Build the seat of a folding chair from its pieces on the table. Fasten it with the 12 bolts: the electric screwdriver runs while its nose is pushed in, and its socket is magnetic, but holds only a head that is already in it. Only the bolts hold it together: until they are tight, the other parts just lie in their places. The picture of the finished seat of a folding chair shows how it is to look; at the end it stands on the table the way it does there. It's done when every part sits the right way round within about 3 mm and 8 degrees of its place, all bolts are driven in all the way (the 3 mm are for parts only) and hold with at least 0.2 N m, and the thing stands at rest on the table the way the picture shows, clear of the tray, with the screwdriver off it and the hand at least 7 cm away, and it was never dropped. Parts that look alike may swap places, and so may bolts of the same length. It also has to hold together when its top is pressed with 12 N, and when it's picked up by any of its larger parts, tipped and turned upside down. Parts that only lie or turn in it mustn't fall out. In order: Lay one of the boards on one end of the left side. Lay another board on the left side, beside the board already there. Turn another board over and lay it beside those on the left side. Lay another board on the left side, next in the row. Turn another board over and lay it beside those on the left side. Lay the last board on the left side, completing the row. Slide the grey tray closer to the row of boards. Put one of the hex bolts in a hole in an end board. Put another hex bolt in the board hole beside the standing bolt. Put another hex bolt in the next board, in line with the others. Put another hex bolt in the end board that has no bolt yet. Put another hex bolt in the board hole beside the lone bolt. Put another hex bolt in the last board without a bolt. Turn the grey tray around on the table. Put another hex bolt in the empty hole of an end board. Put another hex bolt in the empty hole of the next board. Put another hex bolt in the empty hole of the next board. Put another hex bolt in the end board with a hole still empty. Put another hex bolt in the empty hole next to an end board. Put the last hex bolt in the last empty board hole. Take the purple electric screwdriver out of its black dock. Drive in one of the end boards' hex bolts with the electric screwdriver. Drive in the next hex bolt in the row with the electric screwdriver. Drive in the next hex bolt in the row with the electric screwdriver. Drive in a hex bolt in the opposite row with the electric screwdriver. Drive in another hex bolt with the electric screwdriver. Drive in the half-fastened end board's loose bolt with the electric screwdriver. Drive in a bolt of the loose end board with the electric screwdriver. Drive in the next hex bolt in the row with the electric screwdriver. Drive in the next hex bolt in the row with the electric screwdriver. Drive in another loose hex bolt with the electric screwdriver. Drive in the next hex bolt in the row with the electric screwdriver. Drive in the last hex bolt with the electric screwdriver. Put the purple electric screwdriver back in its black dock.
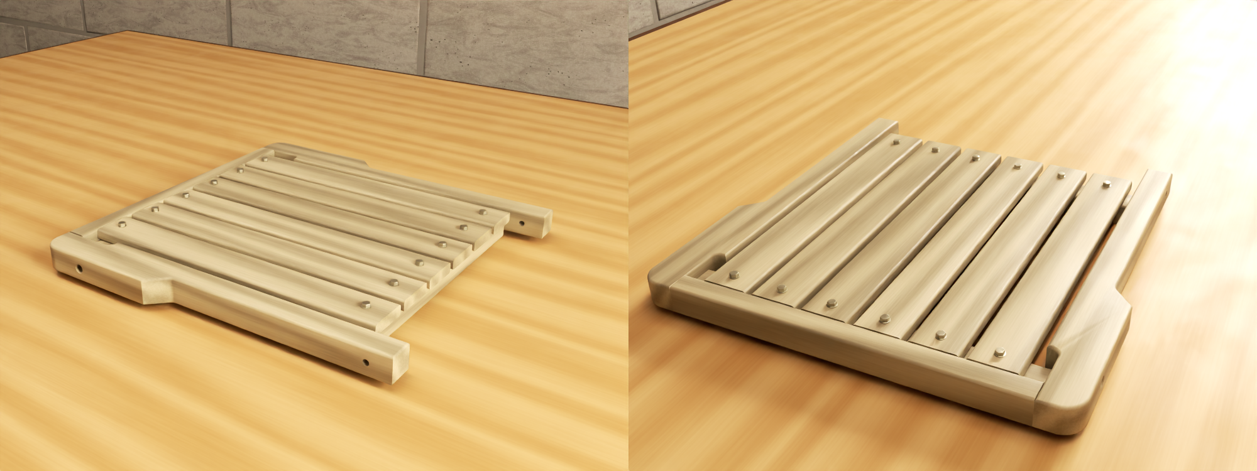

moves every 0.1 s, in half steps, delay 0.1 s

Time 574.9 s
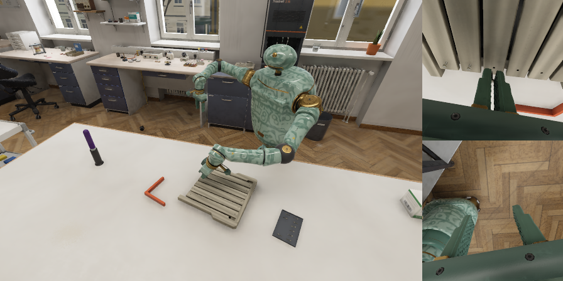C536 R482671586500600499439501579058e518608649 L492694439467591525441500420006e582642426

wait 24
L498500499
L497502500
L497506500
L499508502
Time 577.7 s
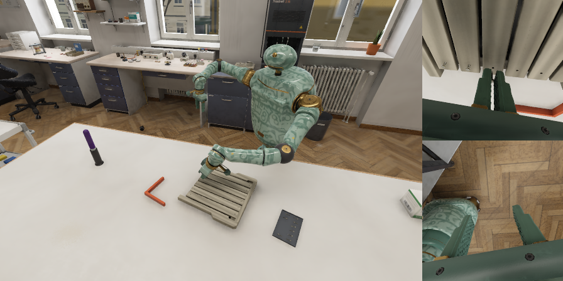C536 R482671586500600499439501579058e518608649 L491694439467591525441500420006e582643427

L502508501
L502508501
L501508498
L501510498
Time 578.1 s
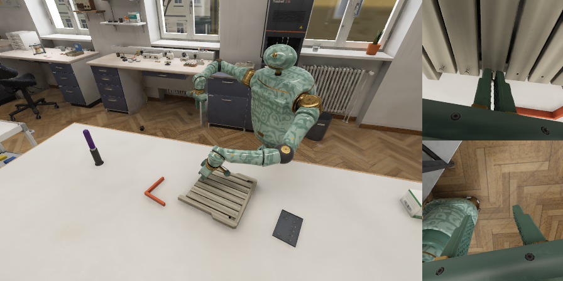C536 R482671586500600499439501579058e517608649 L491696439466591525440500420006e582643427

hold
hold
hold
hold
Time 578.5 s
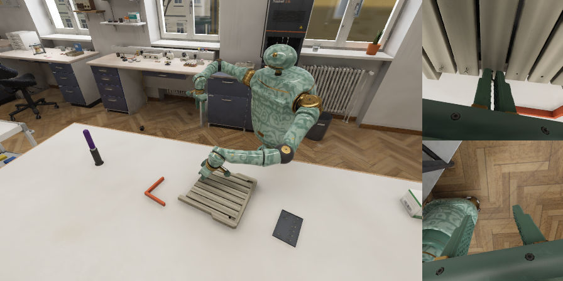C536 R482671586500600499439501579058e517608649 L491696439466591525440500420006e582644427

hold
hold
L502512501
hold
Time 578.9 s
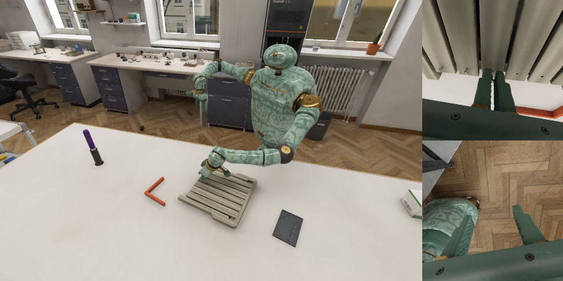C536 R482671586500600499439501579058e517608649 L491696439466591525441499420006e582644427

L503510500
L503508500
L503506500
L500506500
hold
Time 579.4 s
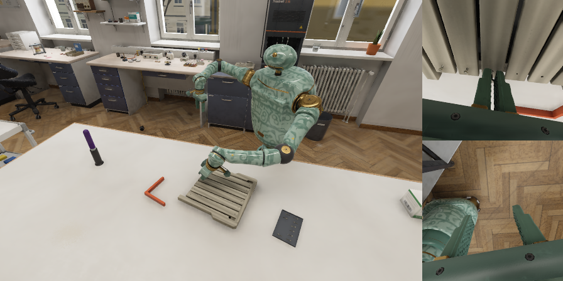C536 R482671586500600499439501579058e517608649 L491696439466591525441500420006e582644427

hold
L502506501
L500506503
L502506504
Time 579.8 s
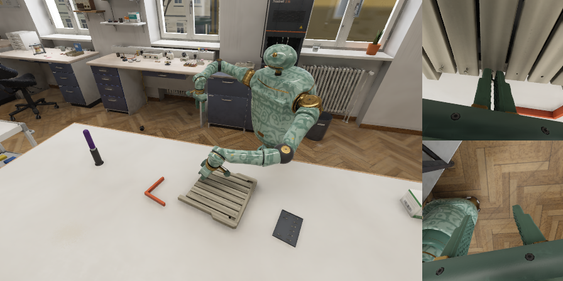C536 R482671586500600499439501579058e517608649 L491696439466591525441500420006e582644427

L503506502
L504506501
hold
L504506501
L506506499
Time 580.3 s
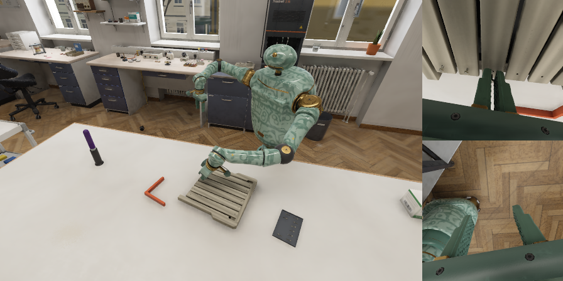C536 R482671586500600499439501579058e518608649 L491696439466591525441499420006e582644427

L504506498
L502506497
L501506496
L499506494
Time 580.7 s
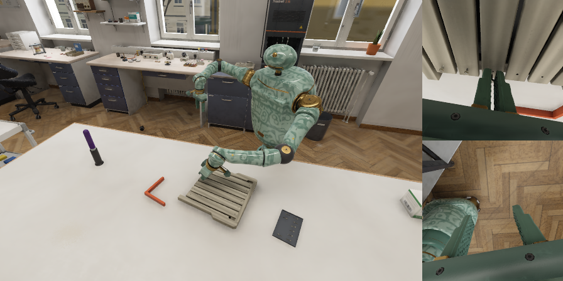C536 R482671587500600499439501579058e518608649 L491696439466591525440500420006e582644427

hold
L498506496
L500502500
L503500500
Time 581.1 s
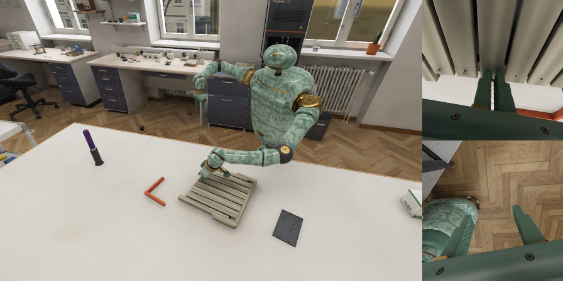C536 R482671586500600499439501579058e517608649 L491697439467591525440500420006e581644427

L503502500
L501504498
L501506498498500499500
L501506498
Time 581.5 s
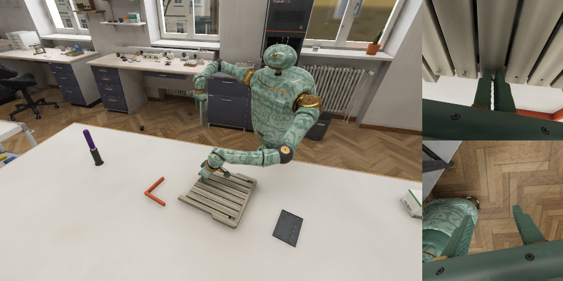C536 R482671586500600499439501579058e518608649 L491698439467591525440500420006e581644428

L501506498498500499500
L500506500500500497500
hold
L503506500
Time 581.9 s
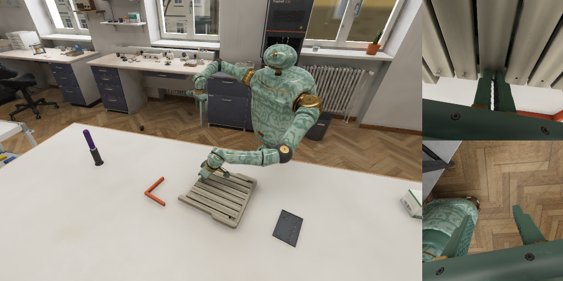C536 R482671586500600499439501579058e517608649 L491698439468591524440500420006e581644428

L503506500498500499500
hold
L503506500500500497500
hold
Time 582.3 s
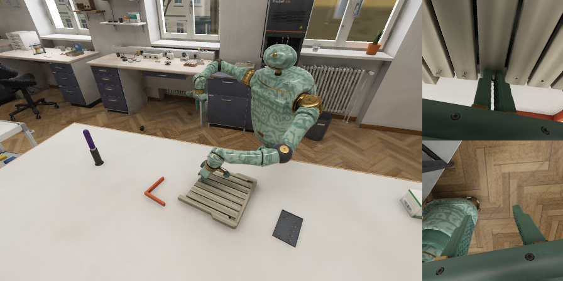C536 R482671586500600499439501579058e518608649 L491698439468592524440500420006e581644428

L500500500500500500500
hold
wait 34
L500500500500500500515
L500500500500500500509
